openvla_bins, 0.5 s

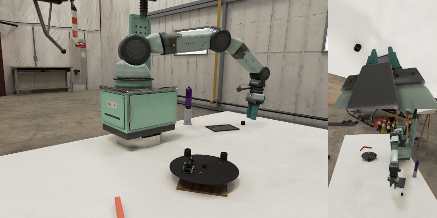R 456 38 1237, -12 98 17, 10 19 -98, 33. Camera 1091, 2 -98 -19

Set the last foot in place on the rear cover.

120 130 194 132 111 107 91
